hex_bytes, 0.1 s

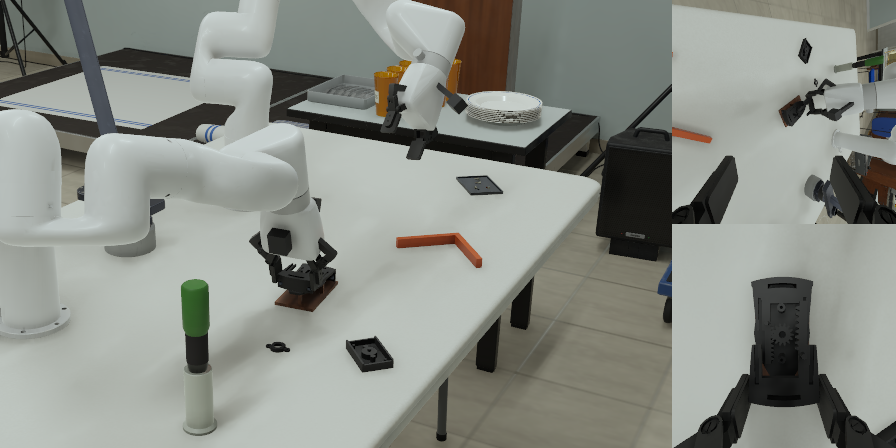R -56 721 1558, 9 97 24, 93 1 -36, 65. L 135 556 1807, -34 71 -62, -55 -68 -48, 89. Camera 786, 1 37 93, 100 -2 0

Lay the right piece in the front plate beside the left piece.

7FF80080080080080060C800800800800800800000
